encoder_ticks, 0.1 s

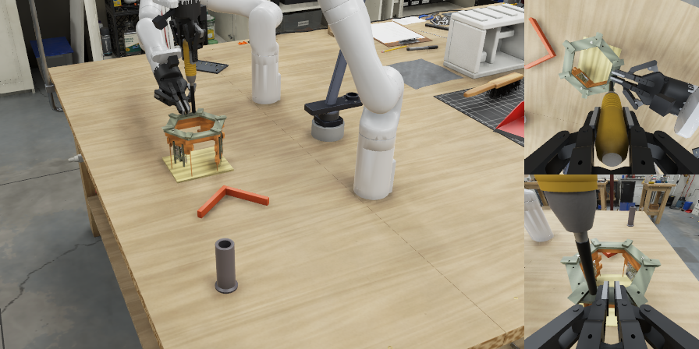R joints -45 75 -69 118 -6 21 101, 434 -72 148, -3 91 -40, 100 3 0, 7. L joints 48 30 1 67 -1 83 -64, 411 -55 306, -1 0 -100, 29 -96 0, 30. Camera 864 1395 827, -36 -78 -51, -91 42 0
1539,2896,1268,3388,1983,2285,3195,7,2593,2386,2064,2810,2032,2997,1325,30

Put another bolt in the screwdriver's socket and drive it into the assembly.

1545,2896,1277,3390,1986,2277,3195,8,2593,2388,2063,2818,2032,2989,1325,0
